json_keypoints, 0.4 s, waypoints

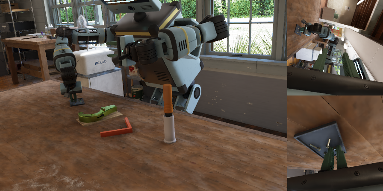R 448 -268 778, -30 -44 -85, 82 -57 0, 8. L 534 224 1103, -2 -100 0, 0 0 100, 38. Base. Camera 1262 1144 1264, -67 -68 -30, -70 71 -7
{"right": {"points": [483.3, -215.9, 880.4, 435.8, -260.1, 778.4, 459.3, -276.2, 778.5]}, "left": {"points": [536.3, 344.1, 1103.9, 533.7, 224.0, 1132.2, 533.7, 224.2, 1074.4]}, "base": [0.0, 0.0, 0.000]}

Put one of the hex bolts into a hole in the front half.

{"right": {"points": [482.6, -215.3, 885.9, 438.3, -261.7, 784.0, 454.9, -273.0, 784.0]}, "left": {"points": [537.0, 343.7, 1102.8, 534.2, 223.7, 1131.7, 534.3, 223.7, 1073.9]}}
